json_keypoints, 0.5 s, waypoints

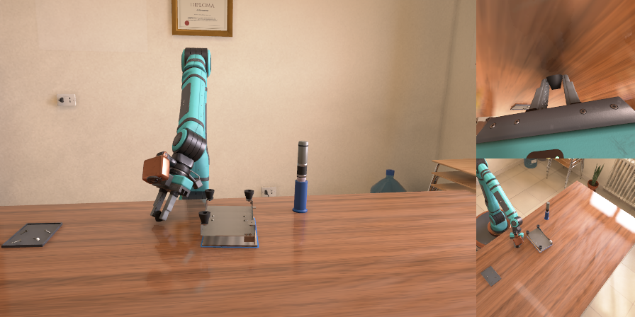R 436 -342 26, 17 -54 -82, 95 31 -1, 27. Base. Camera 1427 -802 418, -78 58 -21, 59 80 2
{"arm": {"points": [416.2, -276.4, 124.2, 414.1, -349.0, 25.8, 458.8, -334.5, 25.4]}, "base": [0.0, 0.0, 0.000]}

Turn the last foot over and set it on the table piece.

{"arm": {"points": [442.1, -357.9, 145.4, 430.8, -354.6, 25.5, 450.1, -348.2, 25.6]}, "base": [0.0, 0.2, 0.000]}
